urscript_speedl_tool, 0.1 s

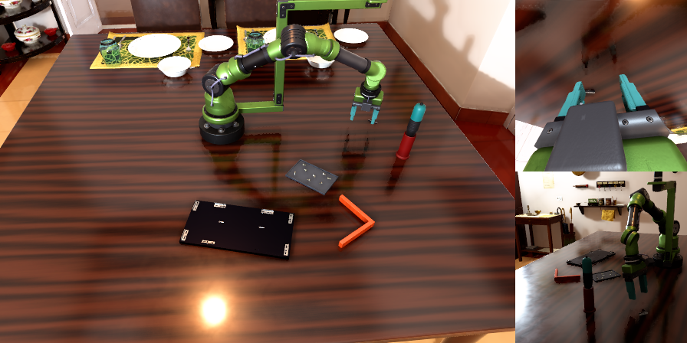R 392 813 1113, 5 98 18, -95 -1 30, 66. Camera 865, 0 70 71, 100 0 0

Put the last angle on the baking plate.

speedl(in_tool([-0.140, -0.080, 0.041, 0.18, -0.06, 0.85]), a=5)
rq_move(77)
